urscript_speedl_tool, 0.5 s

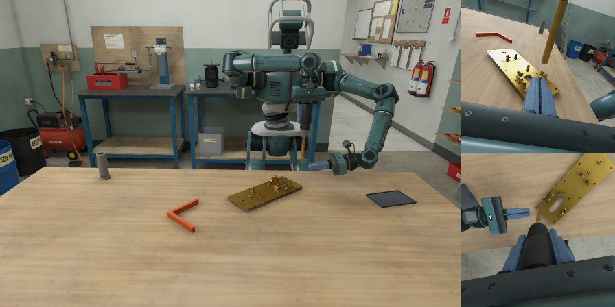R 279 297 1098, 1 100 -1, -100 0 -5, 37. L 319 483 1091, -97 20 11, 11 -1 99, 2. Base. Camera 1347, 0 37 93, 100 0 0

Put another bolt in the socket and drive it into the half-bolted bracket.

speedl(in_tool([0.000, 0.000, 0.000, 0.00, 0.00, 0.00]), a=5) # right
rq_move(192) # right
speedl(in_tool([0.013, 0.003, 0.055, -0.14, 0.07, 0.04]), a=5) # left
rq_move(251) # left
set_base([0.000, 0.000, 0.000])
